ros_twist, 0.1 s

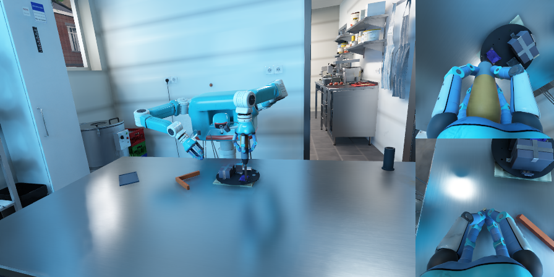R 426 -28 63, 0 66 -75, 75 -50 -44, 0, tips 0 -4 123, 5 0 123, 0 6 124, -7 0 124. L 615 251 168, -2 -5 -100, 0 -100 5, 27, tips 0 22 122, 19 0 122, 0 -18 122, -18 0 122. Base. Camera 1597 447 483, -91 -33 -24, -32 94 -9

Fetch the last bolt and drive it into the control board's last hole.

right_twist: {linear: {x: 0.000, y: 0.000, z: 0.000}, angular: {x: 0.00, y: 0.00, z: 0.00}}
right_gripper: {position: 0.000}
right_thumb: {thumb_x: 0.000, thumb_y: 0.000, thumb_z: 0.000}
right_index: {index_x: 0.000, index_y: 0.000, index_z: 0.000}
right_middle: {middle_x: 0.000, middle_y: 0.000, middle_z: 0.000}
right_ring: {ring_x: 0.000, ring_y: 0.000, ring_z: 0.000}
left_twist: {linear: {x: 0.000, y: 0.000, z: 0.000}, angular: {x: 0.00, y: 0.00, z: 0.00}}
left_gripper: {position: 0.012}
left_thumb: {thumb_x: 0.000, thumb_y: 0.000, thumb_z: 0.000}
left_index: {index_x: 0.000, index_y: 0.000, index_z: 0.000}
left_middle: {middle_x: 0.000, middle_y: 0.000, middle_z: 0.000}
left_ring: {ring_x: 0.000, ring_y: 0.000, ring_z: 0.000}
cmd_vel: {linear: {x: 0.000, y: 0.000}, angular: {z: 0.00}}
